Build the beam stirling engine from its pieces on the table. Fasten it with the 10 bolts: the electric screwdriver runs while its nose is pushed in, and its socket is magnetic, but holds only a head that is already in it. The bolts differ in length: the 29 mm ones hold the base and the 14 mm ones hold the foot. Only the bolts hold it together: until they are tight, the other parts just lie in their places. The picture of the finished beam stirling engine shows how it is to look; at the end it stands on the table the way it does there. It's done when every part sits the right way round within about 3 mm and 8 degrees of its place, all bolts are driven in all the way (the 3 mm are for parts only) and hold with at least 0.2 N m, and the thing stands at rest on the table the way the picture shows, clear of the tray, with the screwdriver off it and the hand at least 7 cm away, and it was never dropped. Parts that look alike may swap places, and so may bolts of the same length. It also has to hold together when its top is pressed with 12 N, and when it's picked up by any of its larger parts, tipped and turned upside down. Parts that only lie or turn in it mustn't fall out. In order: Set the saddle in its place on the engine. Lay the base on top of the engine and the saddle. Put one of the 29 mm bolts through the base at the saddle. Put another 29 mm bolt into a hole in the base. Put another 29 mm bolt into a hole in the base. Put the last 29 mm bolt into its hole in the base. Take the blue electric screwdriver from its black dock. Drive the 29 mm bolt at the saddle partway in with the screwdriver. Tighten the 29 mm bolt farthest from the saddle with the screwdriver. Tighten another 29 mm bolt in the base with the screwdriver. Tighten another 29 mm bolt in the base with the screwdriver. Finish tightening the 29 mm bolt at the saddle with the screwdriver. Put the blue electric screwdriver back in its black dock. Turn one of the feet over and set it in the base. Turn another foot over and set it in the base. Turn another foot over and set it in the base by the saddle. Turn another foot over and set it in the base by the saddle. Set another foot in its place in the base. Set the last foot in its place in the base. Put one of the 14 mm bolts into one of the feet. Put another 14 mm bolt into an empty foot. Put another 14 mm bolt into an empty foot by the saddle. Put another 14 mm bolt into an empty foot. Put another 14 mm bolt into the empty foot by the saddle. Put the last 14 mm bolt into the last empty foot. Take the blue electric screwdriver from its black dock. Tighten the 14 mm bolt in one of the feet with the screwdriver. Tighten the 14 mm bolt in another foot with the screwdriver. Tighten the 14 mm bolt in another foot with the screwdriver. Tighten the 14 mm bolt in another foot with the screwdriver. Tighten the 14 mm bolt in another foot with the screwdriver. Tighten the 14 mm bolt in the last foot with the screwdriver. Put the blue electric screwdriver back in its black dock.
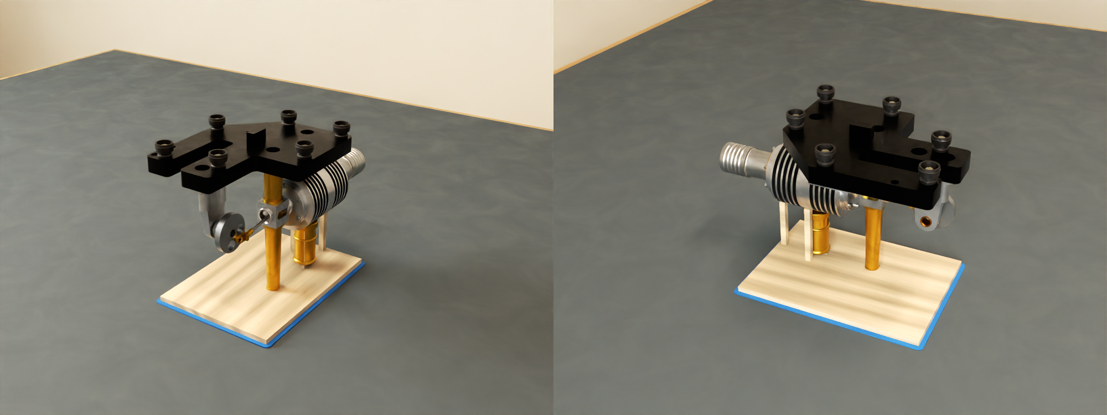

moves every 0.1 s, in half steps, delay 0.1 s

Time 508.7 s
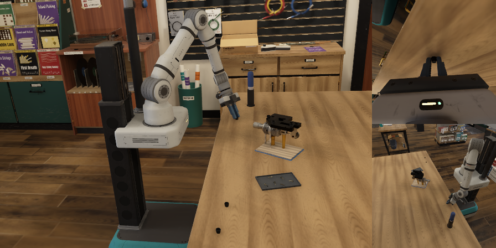C522 R555691721530587461579500561014e508556716

R502504499
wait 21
R502502499
R502492499
R502482499
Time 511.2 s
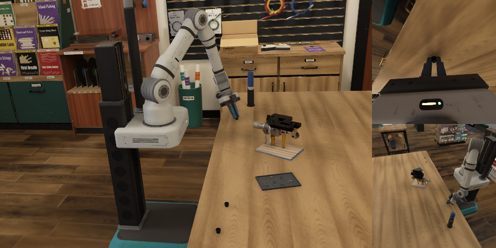C522 R555691721530587461579500561012e508556716

R500478500511500508500
R498480501524500519500
R498480501536502529500
R499480503542502532500
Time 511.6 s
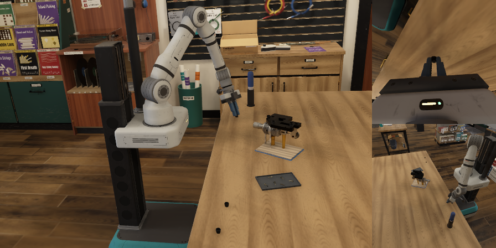C522 R555687721523593471579500561012e506552711

R500480500546500535500
R503484496546498535500
R505492493547500536500
R505498493547500538500
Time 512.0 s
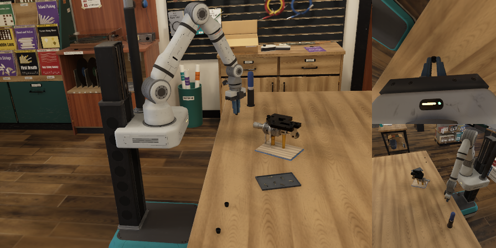C522 R555683721499600501579500561012e509547697

R505506493549500537500
R506510494551500536500
R505512497551500536500
R504514498549500537500
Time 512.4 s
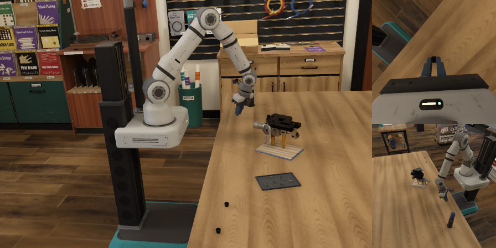C522 R556684719474590534579500561012e520552686

R502516499547500536500
R500516500546500535500
R497514499541500530500
R497512499534500525500
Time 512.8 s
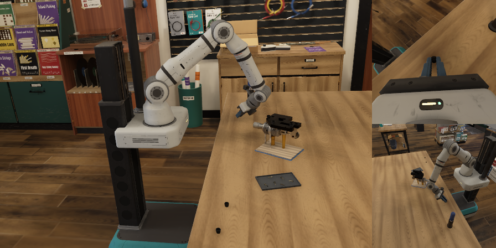C522 R557687719454565560579500561012e535567678

R498508501526500518500
R498506501519500515500
R498508501512500510500
R498512501
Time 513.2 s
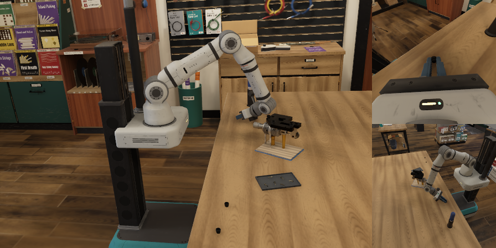C522 R556688719447548570579500561012e543578674

hold
R500504500
hold
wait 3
R500500500497500499515
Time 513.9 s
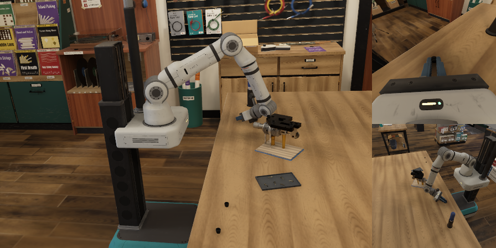C522 R556690719446546570579500561012e545581674

R500500500497500499513
R500500500500500500500
hold
hold
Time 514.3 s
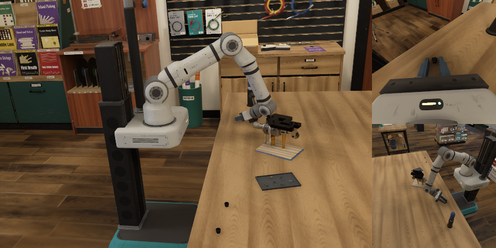C522 R556690719446547570579500561024e544581674

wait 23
R500494500
R500484500
R500478500495500496500
R500478500484500486500
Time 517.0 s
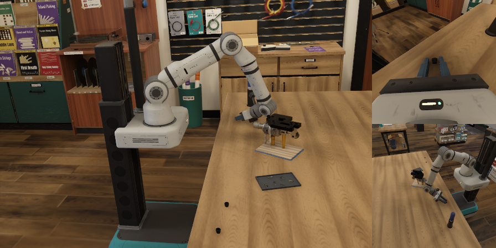C522 R556689719446547570579500561025e544580674

R500480500470500477500
R500476500462500471500
R500474500457500466500
R499474503454500465500
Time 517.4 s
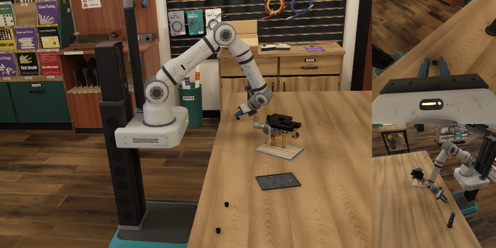C522 R557684719454565560579500561025e536567677

R495480507453502466500
R492492511454502465500
R494506510458500468500
R497518504463500472500
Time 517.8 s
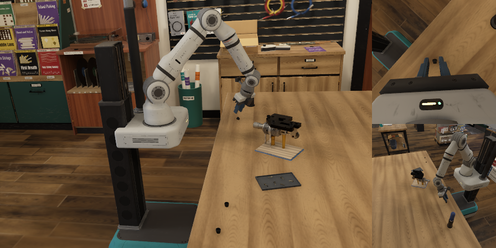C522 R556681720474590535580500560025e520552685

R502524499470500477500
R504522498476500481500
R502516499481500485500
R502510499486500491500
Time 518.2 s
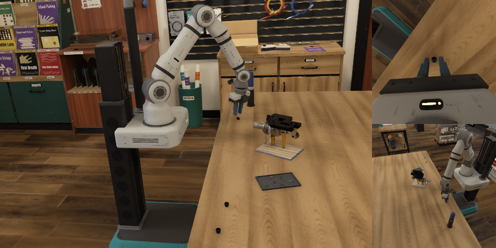C522 R556685721490599514580500560025e515549692

R501506497493500495500
hold
hold
R498500501
